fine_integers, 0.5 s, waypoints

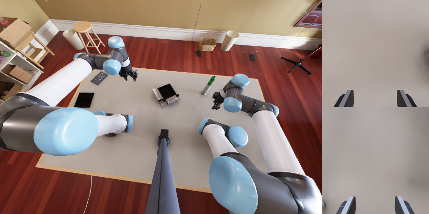R 301 -349 125, 1 1 -100, -95 30 -1, 52. L 401 301 200, 0 0 -100, 0 -100 0, 57. Camera -100 7 842, 42 5 -91, 12 -99 0
30131,-34911,12521,-18555,25199,-26,5231,40085,30092,20039,31378,19,-60,5712

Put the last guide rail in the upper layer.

30403,-43087,12716,-10966,29384,-69,5232,40066,30097,20045,31387,15,-60,5713
